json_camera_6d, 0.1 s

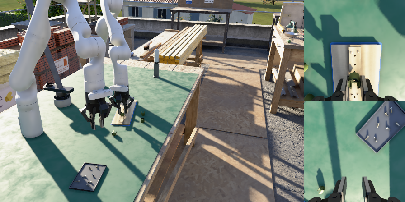R -221 89 1085, -1 91 42, -84 22 -49, 26. L -156 48 1418, -1 91 42, -100 -4 7, 19. Camera 702, 1 -91 -42
{"right": {"position": [-0.221, 0.089, 1.085], "rotation": [0.537, 0.358, -0.764, -0.843, 0.218, -0.491], "gripper": 0.026}, "left": {"position": [-0.156, 0.048, 1.418], "rotation": [-0.076, 0.418, -0.905, -0.997, -0.039, 0.066], "gripper": 0.019}}

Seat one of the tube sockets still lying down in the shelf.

{"right": {"position": [-0.221, 0.089, 1.085], "rotation": [0.537, 0.358, -0.764, -0.843, 0.218, -0.491], "gripper": 0.026}, "left": {"position": [-0.158, 0.051, 1.420], "rotation": [-0.076, 0.418, -0.905, -0.997, -0.039, 0.066], "gripper": 0.000}}
